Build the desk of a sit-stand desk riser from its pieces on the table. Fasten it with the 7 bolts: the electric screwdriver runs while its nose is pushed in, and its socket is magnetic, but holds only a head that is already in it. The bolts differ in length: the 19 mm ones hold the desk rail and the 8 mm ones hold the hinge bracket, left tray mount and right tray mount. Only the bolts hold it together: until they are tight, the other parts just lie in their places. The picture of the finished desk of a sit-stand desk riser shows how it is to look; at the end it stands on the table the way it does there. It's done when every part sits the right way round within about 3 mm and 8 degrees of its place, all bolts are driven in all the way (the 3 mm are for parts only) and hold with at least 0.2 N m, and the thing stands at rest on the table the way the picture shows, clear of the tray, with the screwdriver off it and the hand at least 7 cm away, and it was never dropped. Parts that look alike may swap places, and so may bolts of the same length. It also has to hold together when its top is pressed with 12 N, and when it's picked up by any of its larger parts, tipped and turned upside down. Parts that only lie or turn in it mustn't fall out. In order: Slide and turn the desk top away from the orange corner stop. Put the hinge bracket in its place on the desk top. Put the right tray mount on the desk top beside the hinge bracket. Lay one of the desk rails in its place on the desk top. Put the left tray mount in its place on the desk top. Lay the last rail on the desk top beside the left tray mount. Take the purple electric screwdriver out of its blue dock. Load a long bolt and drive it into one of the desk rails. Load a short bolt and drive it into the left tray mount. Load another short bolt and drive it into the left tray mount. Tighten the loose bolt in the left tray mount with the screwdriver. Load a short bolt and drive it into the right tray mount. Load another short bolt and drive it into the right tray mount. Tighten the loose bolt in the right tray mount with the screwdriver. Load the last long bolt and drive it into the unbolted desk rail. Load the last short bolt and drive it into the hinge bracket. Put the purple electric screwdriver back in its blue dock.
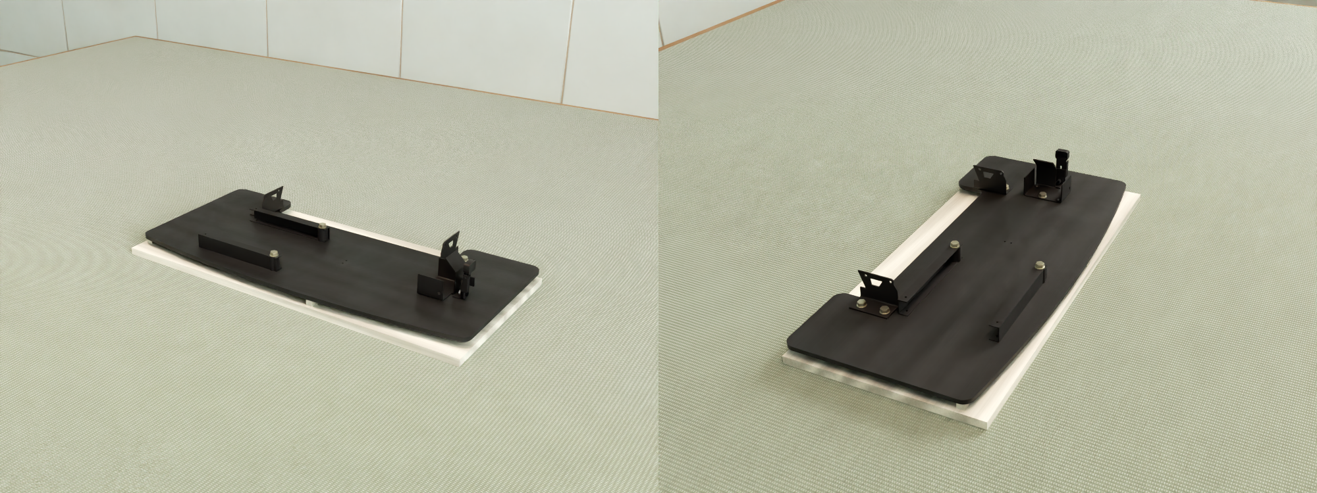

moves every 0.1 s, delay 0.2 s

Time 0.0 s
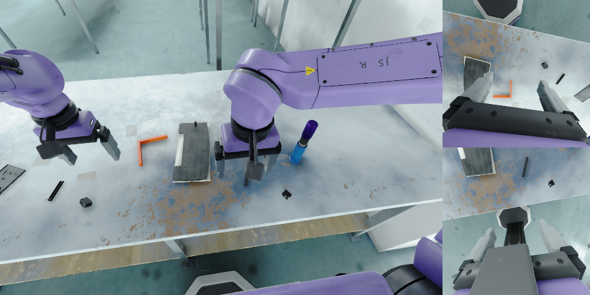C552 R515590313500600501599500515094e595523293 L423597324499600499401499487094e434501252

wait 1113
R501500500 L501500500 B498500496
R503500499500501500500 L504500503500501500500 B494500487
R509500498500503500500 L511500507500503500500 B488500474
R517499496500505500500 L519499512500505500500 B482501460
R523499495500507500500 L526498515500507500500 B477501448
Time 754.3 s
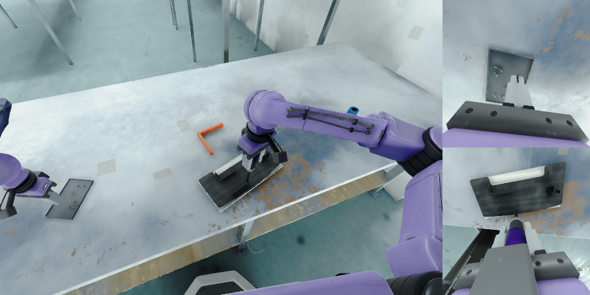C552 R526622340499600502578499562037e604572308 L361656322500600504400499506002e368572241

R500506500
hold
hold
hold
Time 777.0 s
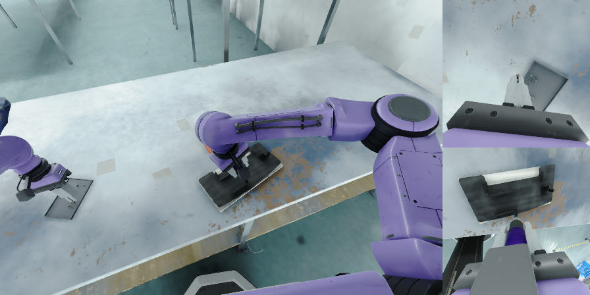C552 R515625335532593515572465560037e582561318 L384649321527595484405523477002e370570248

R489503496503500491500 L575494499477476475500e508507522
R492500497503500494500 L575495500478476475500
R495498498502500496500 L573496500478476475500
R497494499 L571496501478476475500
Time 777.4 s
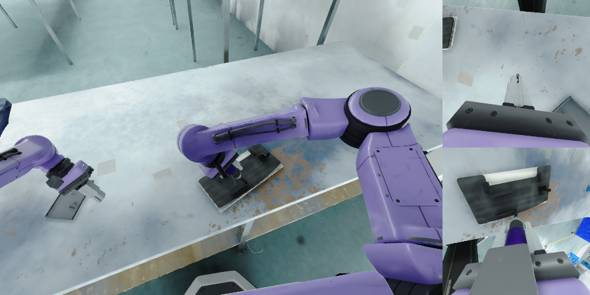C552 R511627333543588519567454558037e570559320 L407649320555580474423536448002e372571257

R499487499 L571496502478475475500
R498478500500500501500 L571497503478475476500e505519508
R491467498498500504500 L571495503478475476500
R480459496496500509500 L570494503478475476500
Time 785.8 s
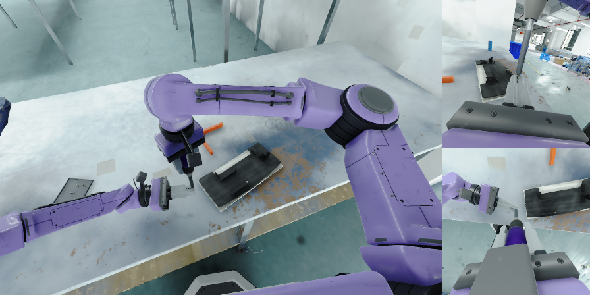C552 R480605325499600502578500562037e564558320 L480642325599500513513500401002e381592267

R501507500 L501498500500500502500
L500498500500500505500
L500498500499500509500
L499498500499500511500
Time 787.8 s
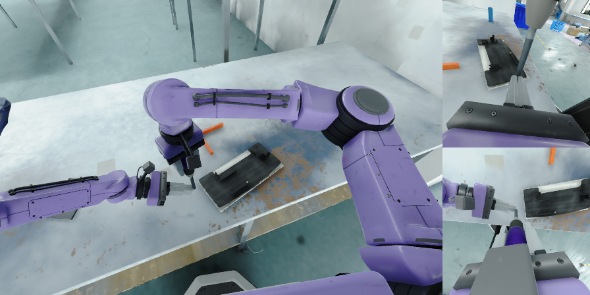C552 R480607325502600502578497562037e563559321 L478643325593536512513500401001e379576269

hold
hold
R500500499
hold
hold
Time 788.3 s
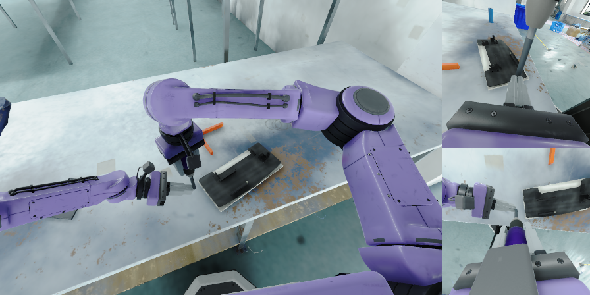C552 R480607325502600502578497562037e563559320 L478643325593535512513500401001e378576269

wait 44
R500499500
R501494500500500501500
R501489500499500502500
R501484500
R501483500499501502500
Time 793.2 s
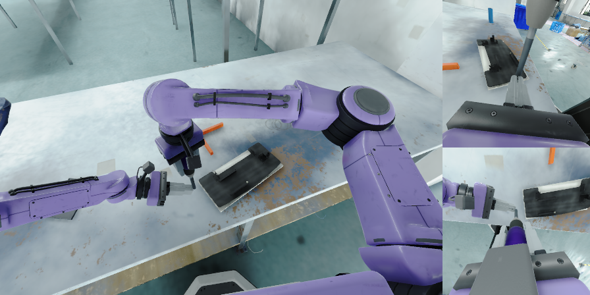C552 R480607325502600502578497562037e563559320 L478643325593535512513500401001e378576269

R501487500
hold
hold
hold
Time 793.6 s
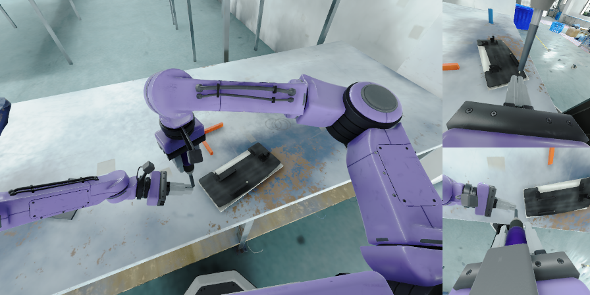C552 R481602325499600501579500562037e564556320 L478643325593535512513500401001e378576269

R500498499
hold
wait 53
L499500499500500500513
L493499498
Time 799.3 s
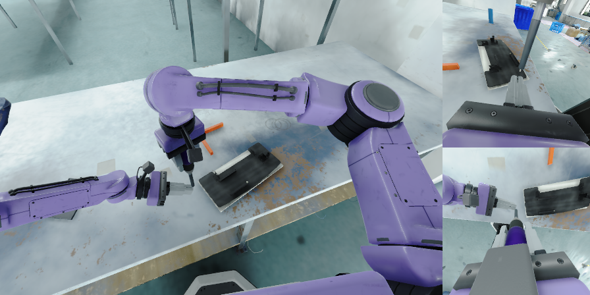C552 R481602325499600501579500562037e564556320 L478643325593535512513500401001e378576269

L483499497501500500500
L472499496505502504500
L463500497512505509500
L459501499520509515500
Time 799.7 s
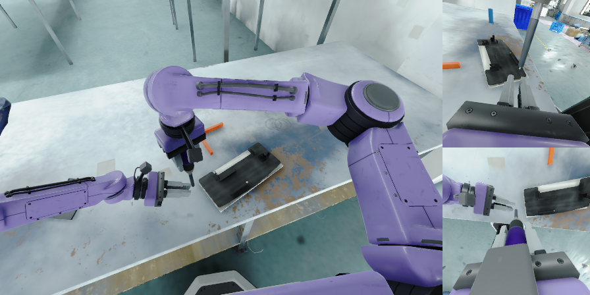C552 R481602325499600501579500562037e564556320 L475643324593535512513500401013e377576268

L458503501526512520500
R503495503 L459504504530514524500
R506491507 L459504506532515525500
R515498517e513506501 L459503506533515526500e492486478
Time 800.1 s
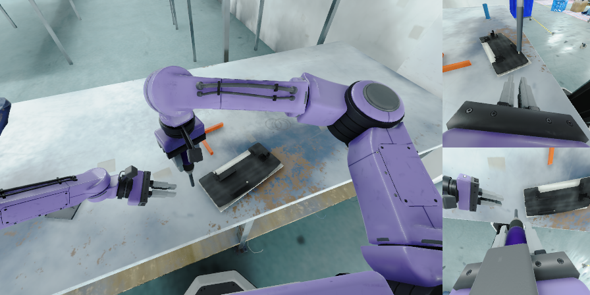C552 R481602325499600501579500562037e564556320 L463643324588547513503522402013e374571262

R523511527 L458503506533515526500
R532524536 L458503507533515526500
R537531541e530529500 L458502507533516526500
R535534539 L458502507533517525500
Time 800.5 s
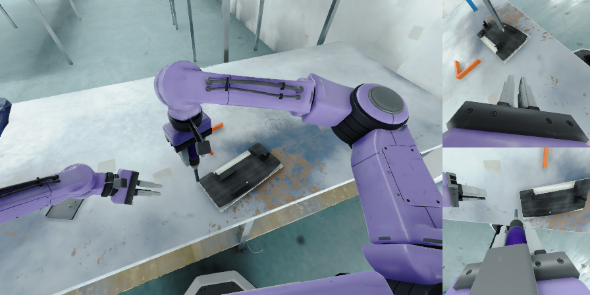C552 R484602329499600501579500562037e567557320 L452645325577562518481549415013e372567255

R529535532 L458502506532519525500
R518532521 L457502505531521524500
R510529512 L456502505529524524500
R504520505 L455503505527526524500
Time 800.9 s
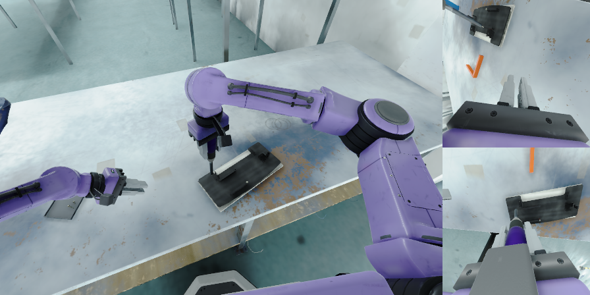C552 R495612342499600501579500562037e575565320 L436645328561573531449566446013e369566245

L456503505525528523500
R500504500 L456502505522530522500
L456502504520532522500
L457502503517535522500
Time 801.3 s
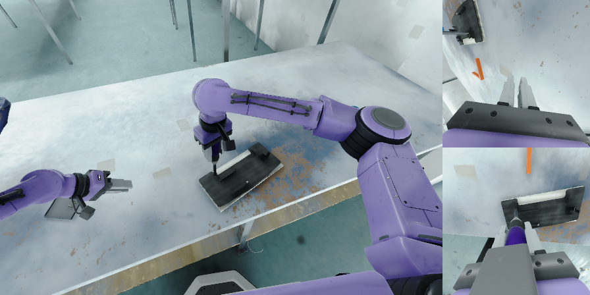C552 R497619344499600501579500562037e577569320 L423646329552577537422561484013e368569237

L457502502514536521497
L458502502511538521500
L459502501508538521500
L460503501505539521500
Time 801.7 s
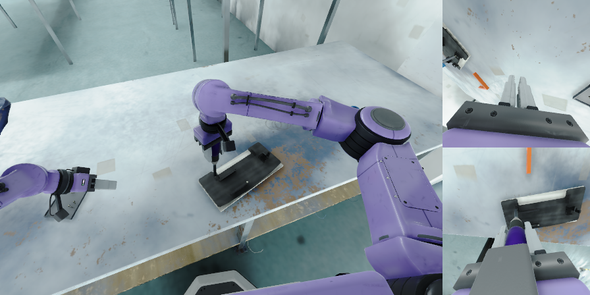C552 R497619344499600501579500562037e577570320 L409646331547582533412540524010e368570236

L460503501503539521500
L459503500501539521500
L459503500500539521500
L458503499499539521500
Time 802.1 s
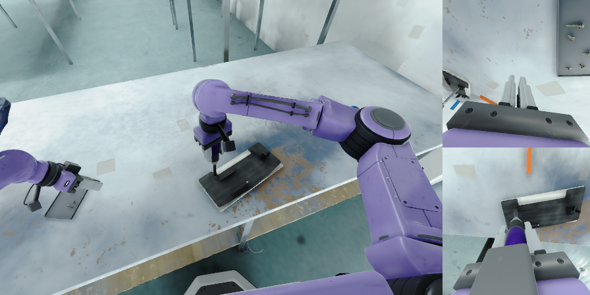C552 R497619344499600501579500562037e577570320 L398647331540589522421521557010e368567241

L458502499499539521500
L458502499499538521500
L459502500500537521500
L464508500500532518500e503501512
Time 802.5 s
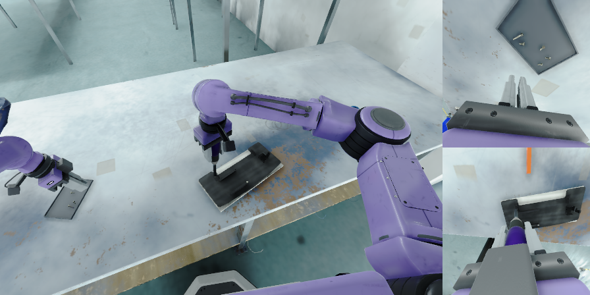C552 R497619344499600501579500562037e577570320 L384648331524597507453506588010e370564249

Re501504500 L470515501500527515500
L480522500500518510500
L488524500500510506500
L495518500
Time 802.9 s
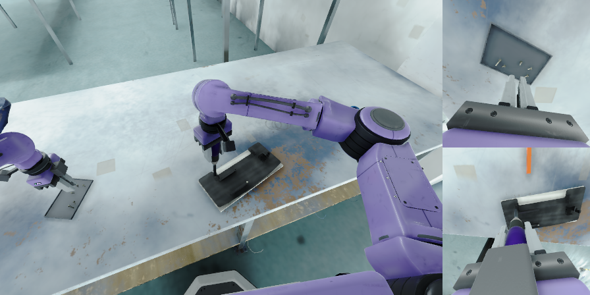C552 R497619344499600501579500562037e577570320 L373651332507600501485500599010e371563253

hold
hold
hold
hold
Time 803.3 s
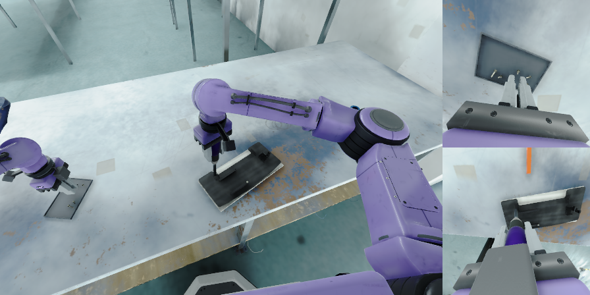C552 R497619344499600501579500562037e577570320 L371656332503600501491500600010e372565255

L501501500
hold
hold
hold
hold
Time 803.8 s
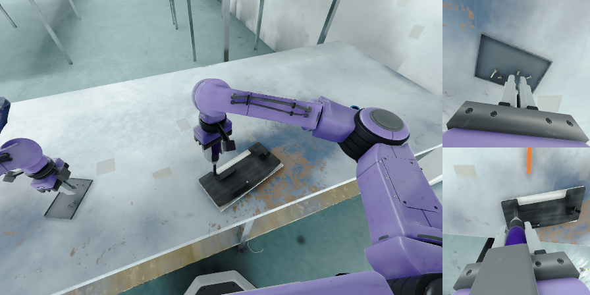C552 R497619344499600501579500562037e577570320 L371656332503600501491500600010e372565255

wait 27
L500502500
L500504500500501500500
L500506501
L500507501
L501507501500501500500
L501507500
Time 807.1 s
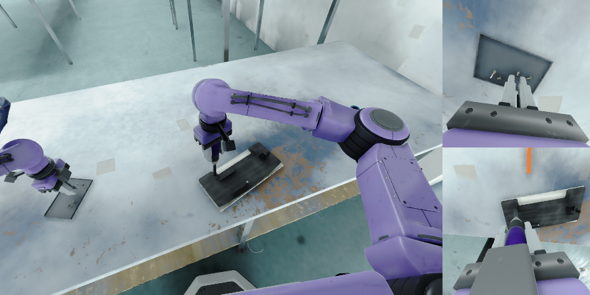C552 R497619344499600501579500562037e577570320 L371657332503600501492500600010e372565256

L500507500
L500507500
L500507500
L500507499
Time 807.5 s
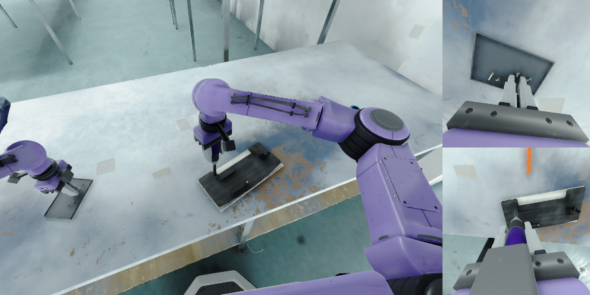C552 R497619344499600501579500562037e577570320 L371659332503600500492500600010e373565257

hold
L500500500
L500499500
hold
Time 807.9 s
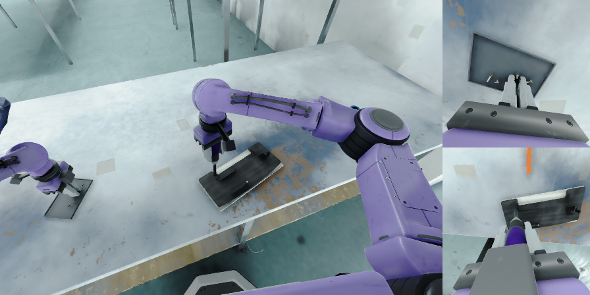C552 R497619345499600501579500562037e577570320 L371661332503600501492499600010e373566258

hold
hold
hold
hold
hold
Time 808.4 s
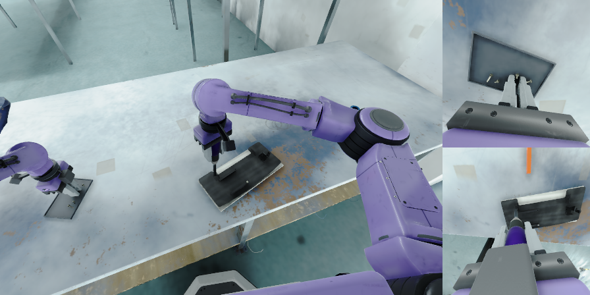C552 R497619344499600501579500562037e577570320 L371661332503600501492500600010e373566258

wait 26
L500499499
hold
hold
L500500499
hold
hold
hold
hold
hold
hold
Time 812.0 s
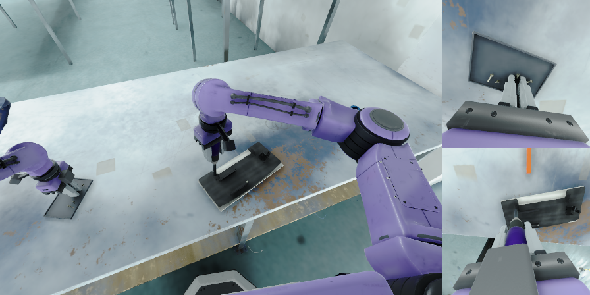C552 R497619344499600501579500562037e577570320 L371661332503600501492500600010e373566258

hold
hold
hold
hold
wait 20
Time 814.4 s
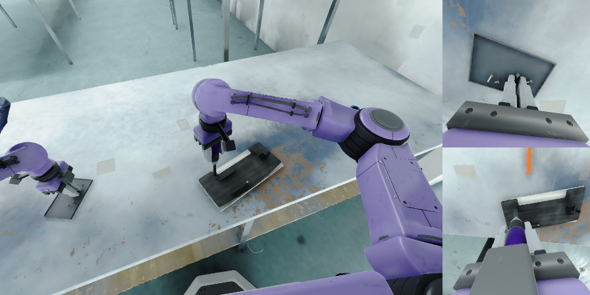C552 R497619344499600501579500562037e577570320 L371661332503600501492500600010e373566258

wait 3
L500500500500500500497
hold
hold
L500499499500500500497
